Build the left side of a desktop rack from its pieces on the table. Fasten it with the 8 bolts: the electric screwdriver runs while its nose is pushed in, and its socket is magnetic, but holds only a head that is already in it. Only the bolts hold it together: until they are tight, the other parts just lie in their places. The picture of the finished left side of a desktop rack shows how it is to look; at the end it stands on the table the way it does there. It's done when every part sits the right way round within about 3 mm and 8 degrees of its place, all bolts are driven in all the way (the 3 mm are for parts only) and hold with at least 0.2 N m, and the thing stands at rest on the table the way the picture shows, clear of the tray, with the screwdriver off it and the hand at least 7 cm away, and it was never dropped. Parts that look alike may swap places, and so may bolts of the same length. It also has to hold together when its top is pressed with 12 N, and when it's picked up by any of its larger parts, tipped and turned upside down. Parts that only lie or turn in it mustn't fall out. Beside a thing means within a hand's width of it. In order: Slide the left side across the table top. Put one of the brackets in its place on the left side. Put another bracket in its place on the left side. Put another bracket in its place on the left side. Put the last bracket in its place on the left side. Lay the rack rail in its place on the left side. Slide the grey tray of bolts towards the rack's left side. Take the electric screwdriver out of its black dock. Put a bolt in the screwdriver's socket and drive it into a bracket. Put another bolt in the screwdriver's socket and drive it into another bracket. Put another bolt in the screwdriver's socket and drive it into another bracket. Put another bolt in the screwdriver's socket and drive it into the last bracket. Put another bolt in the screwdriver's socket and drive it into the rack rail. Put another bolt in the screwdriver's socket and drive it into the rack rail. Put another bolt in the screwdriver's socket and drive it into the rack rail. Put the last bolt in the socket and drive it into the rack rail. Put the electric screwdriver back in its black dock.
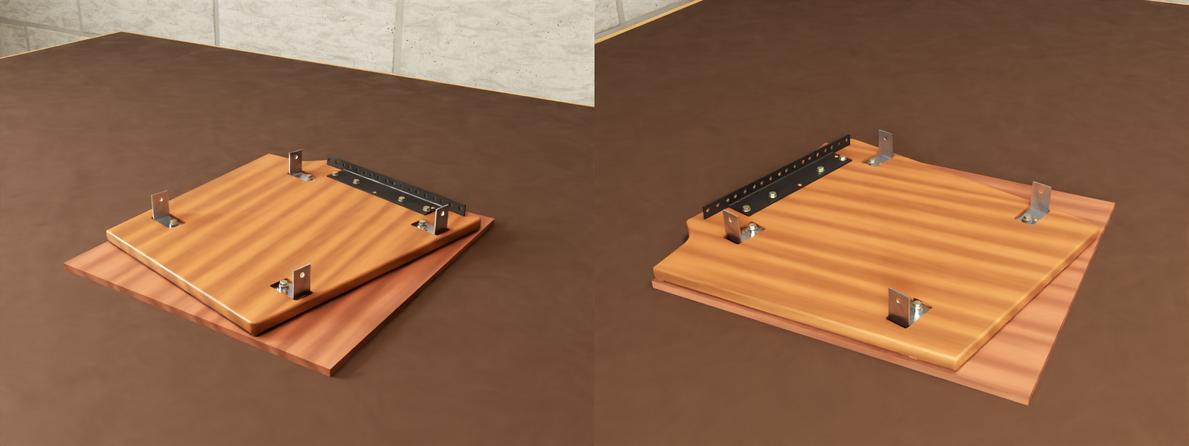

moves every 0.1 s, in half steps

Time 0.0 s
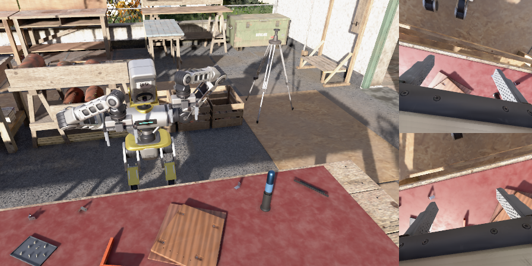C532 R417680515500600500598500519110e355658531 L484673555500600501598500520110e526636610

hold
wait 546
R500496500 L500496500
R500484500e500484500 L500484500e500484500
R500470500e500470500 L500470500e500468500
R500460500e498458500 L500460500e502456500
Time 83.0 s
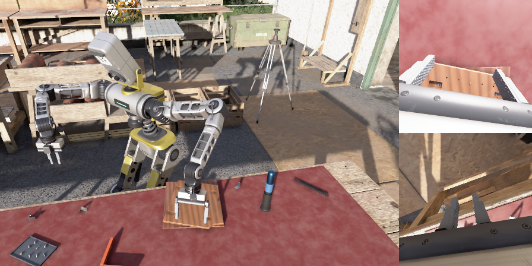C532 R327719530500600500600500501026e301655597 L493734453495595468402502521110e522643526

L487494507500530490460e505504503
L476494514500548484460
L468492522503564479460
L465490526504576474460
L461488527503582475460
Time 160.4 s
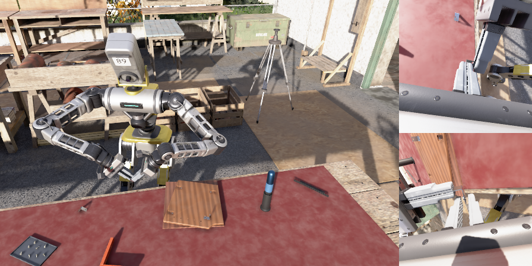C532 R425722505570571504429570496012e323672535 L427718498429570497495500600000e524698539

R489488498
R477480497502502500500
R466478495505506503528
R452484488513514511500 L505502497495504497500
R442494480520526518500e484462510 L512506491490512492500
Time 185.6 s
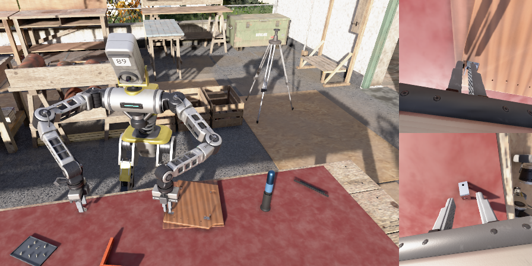C532 R369746482500600500490500600040e328658531 L467744475501600502598499480012e517688526

R502524502 L500498500
R500516502 L500490500
R500510500 L500482498
L500468498
R500502500500500500460 L500454500
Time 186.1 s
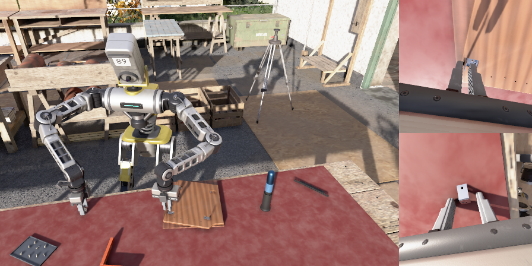C532 R370750482500600500491500600040e329660530 L467741475501600502598499480012e517686525

L500446500
L500448500
L500460500
L500474500
L495486505501498506500
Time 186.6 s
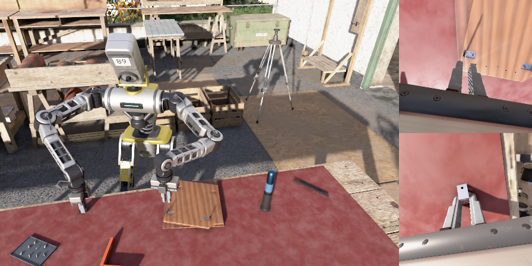C532 R370750482500600500491500600016e329660530 L467729475501600502598499480012e518682524

L486488511500496516508
L475482524499494531500
L463472535500492545500
R498492500 L453462546501488557500
R498482500 L446452553502486565500
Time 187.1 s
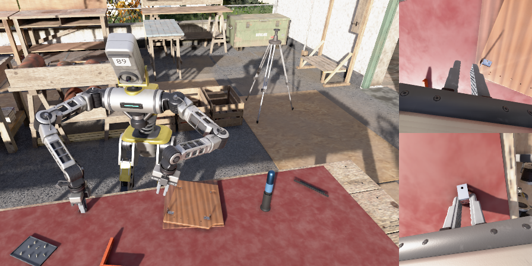C532 R369750482500600500491500600016e328660530 L459722483468595500594531487020e527683532

R500466500500498500500 L445446556503488569500
R504454499502496500500 L445444556504488571500
R509448502501486494500 L447444557505490569500
R516452507499470488500 L449448555507492566500
R527462510496452482500 L451460546507492556500
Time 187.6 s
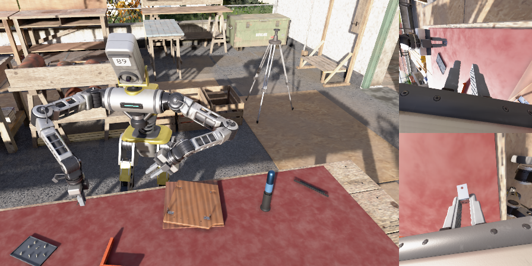C532 R371740483503600500483501599016e325654533 L446709496422563497563578497020e539683550

R536472514494436475500 L455474535506494544500
R541478517491424471500 L459490519504498526500
R543480517485420469500 L463502508503500512500
R543482517480420468500 L472508502501500506500
R541482519476422468500 L484508500
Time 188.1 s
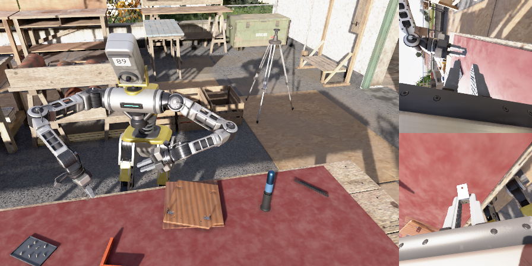C532 R382732487530595501425523562016e318659537 L434705503408539496539592503020e538688553

R543480519470422468500 L494506499
R543478517466424467500 L498502500
R541478517462426468500e483528516
R543480517458430467500 L500500500
R543480519453432465500
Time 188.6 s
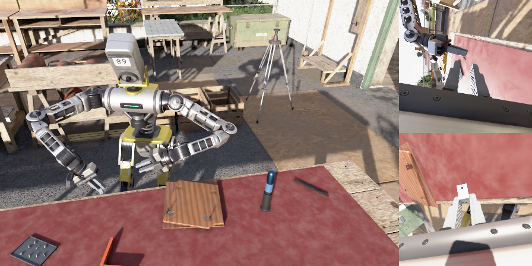C532 R394726492557582502418557489016e313667542 L433706503408538496538592503020e538689552

R541478519449434466500
R539476518445438467500
R540478515443442466500
R541478517439446467500
R541476517435450466500
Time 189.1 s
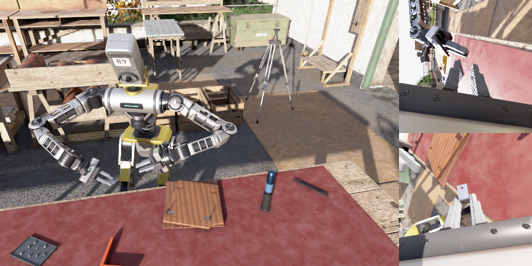C532 R405720497578562504463552423016e311679546 L433706503408538496538592503020e538689552

R541476517433454466500
R543476517435458467500
R546480514444468472500
R550484513456476479500
R552490511473486488500
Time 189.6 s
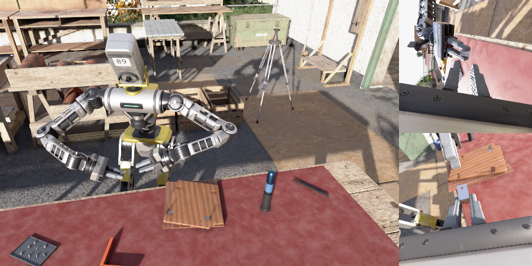C532 R417714501591541505503506400016e315691549 L433706503408539496538592503020e538689552

R551494507486494493500e525506482
R540498503
R525498501
hold
R502500500
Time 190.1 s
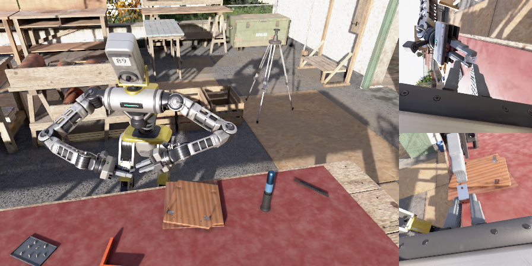C532 R426713502592538505505500400016e319692545 L433706503408538496538592503020e538688552

R500500500
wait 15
L496502499
L492504500498500500493
L485504499
L481504498
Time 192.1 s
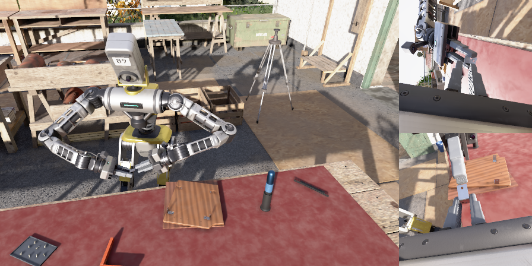C532 R426714502592538505505500400016e319692545 L431707503408538496538592502013e537690551

L479506497498498500500
L479508497
L485506499
L492504500
hold
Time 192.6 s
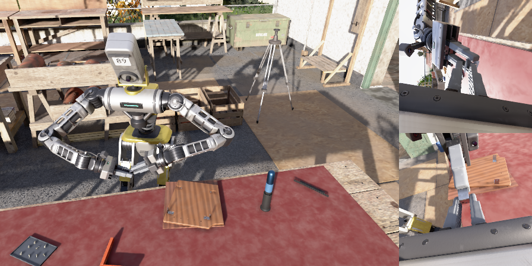C532 R426714502592538505505500400016e319692545 L427708502408538495538592501013e534692549

hold
hold
L500500500500500502487
hold
L500500500500500500500
hold
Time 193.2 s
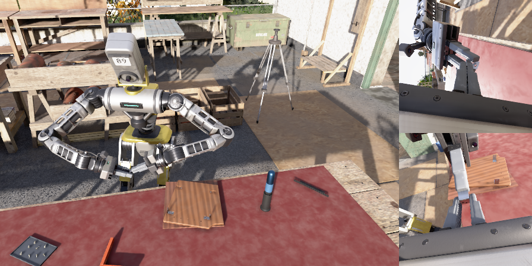C532 R426713502592538505505500400016e319692545 L427708502408538495538593502000e534693549

L500500500
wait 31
R500500500500500500515
R500500500500500500509
hold
hold
hold
hold
hold
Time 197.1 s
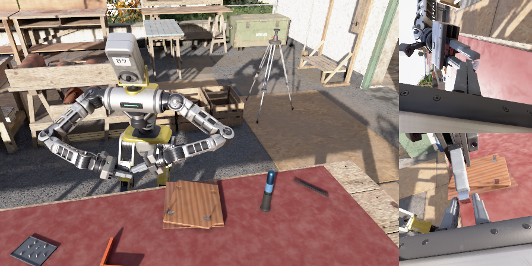C532 R426714502592539505505500400025e319692545 L427708502408538495538593501000e534693549

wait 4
R494498499
R485494499
R473490498498498500500
R462488496495496503500 L502500500
R452490495484492510500 L508502500507496496500
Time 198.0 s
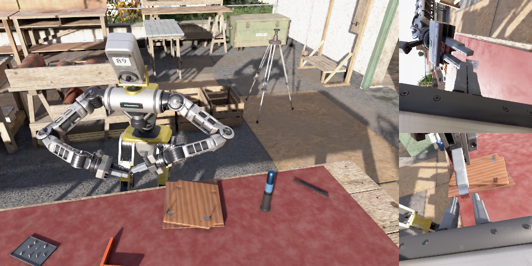C532 R420712502592540506507499400025e316691547 L427708502407538495538593501000e534693549

R447494493469486517500 L521506501517492494500
R451502491456476524500 L540510503532484489500
R454510488448466532500 L558516503547476481500
R454514486442460536500 L573520506558468477500
R454514488443454538500 L582524508566462475500
